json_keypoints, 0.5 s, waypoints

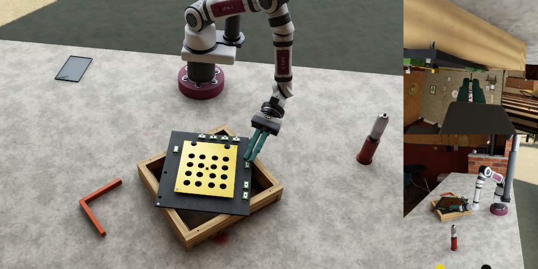R 407 199 100, 89 -33 -32, 34 94 -2, 6. Camera 1135 170 966, -67 -10 -73, -15 99 0
{"arm": {"points": [300.5, 238.6, 138.2, 402.8, 186.8, 100.4, 411.6, 211.2, 99.9]}}

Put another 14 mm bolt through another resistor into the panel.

{"arm": {"points": [300.2, 238.6, 135.1, 402.6, 188.4, 96.5, 409.8, 207.3, 96.2]}}
